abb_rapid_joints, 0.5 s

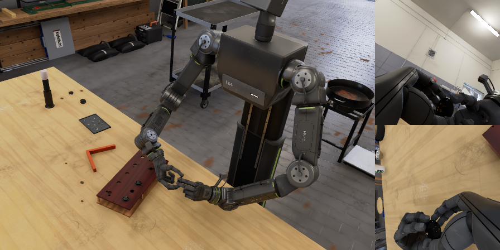R joints 15 23 -32 89 81 -64 66, 438 -5 901, -35 94 -5, 55 16 -82, 29, tips 13 18 104, 20 59 106, 5 59 105, -8 34 54, -18 33 49. L joints 25 29 -84 75 60 64 35, 440 7 904, 38 -93 1, -71 -30 -64, 26, tips 13 -12 105, 20 -52 106, 5 -51 106, -8 -35 50, -18 -34 45. Torso joints 818. Base. Camera 1133 597 1787, -63 -53 -57, -68 73 8
T_ROB_R: MoveAbsJ [15.4,22.9,-31.5,88.7,80.8,-63.6,66.3], vmax, fine, tool0;
T_ROB_R: g_MoveTo 28.6;
T_ROB_R: Set_thumb [12.5,18.1,104.3];
T_ROB_R: Set_index [19.7,59.5,105.7];
T_ROB_R: Set_middle [5.2,59.1,105.1];
T_ROB_R: Set_ring [-8.0,34.0,54.3];
T_ROB_R: Set_little [-18.1,32.7,49.1];
T_ROB_L: MoveAbsJ [25.1,28.8,-84.3,74.9,60.2,63.6,34.8], vmax, fine, tool0;
T_ROB_L: g_MoveTo 26.3;
T_ROB_L: Set_thumb [13.3,-12.5,104.7];
T_ROB_L: Set_index [20.3,-51.9,105.6];
T_ROB_L: Set_middle [4.9,-50.8,105.7];
T_ROB_L: Set_ring [-8.3,-35.3,50.4];
T_ROB_L: Set_little [-18.2,-34.0,45.5];
Set_torso [817.5];
Set_base [0.0,0.0,0.0];

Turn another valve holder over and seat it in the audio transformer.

T_ROB_R: g_MoveTo 13.2;
T_ROB_R: Set_thumb [12.5,21.1,104.3];
T_ROB_R: Set_index [19.6,57.5,104.7];
T_ROB_R: Set_middle [5.2,58.2,104.7];
T_ROB_R: Set_ring [-8.0,34.0,53.3];
T_ROB_R: Set_little [-18.1,32.7,48.1];
T_ROB_L: g_MoveTo 30.5;
T_ROB_L: Set_thumb [13.2,-9.6,105.0];
T_ROB_L: Set_index [20.4,-54.5,105.8];
T_ROB_L: Set_middle [4.9,-53.5,106.1];
T_ROB_L: Set_ring [-8.3,-35.3,50.5];
T_ROB_L: Set_little [-17.9,-33.9,44.8];
